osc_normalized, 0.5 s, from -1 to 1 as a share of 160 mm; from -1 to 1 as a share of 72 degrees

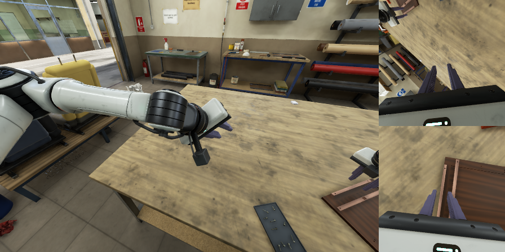R 550 -624 819, 17 -33 -93, -89 -45 0, 34. L 491 -31 1049, 63 -47 -62, -17 69 -70, 34. Base. Camera 154 17 1327, 77 15 -62, 20 -98 0

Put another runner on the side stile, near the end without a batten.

[-0.003, 0.008, 0.251, 0.000, 0.000, 0.000, 0.47, 0.000, 0.000, 0.000, 0.000, 0.000, 0.000, 0.47, 0.000, 0.000, 0.000]
